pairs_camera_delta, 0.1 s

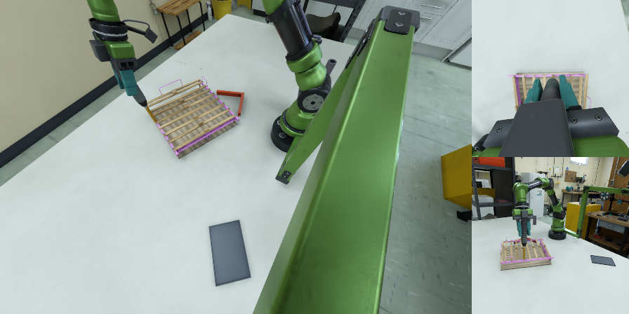R -318 -205 464, -21 65 73, -72 -61 34, 34. Camera 528, 0 -47 -88

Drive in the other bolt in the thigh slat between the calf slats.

position x=+0 y=+2 z=+4 rotation rx=+0.0 ry=-0.1 rz=+0.0 grip=-34
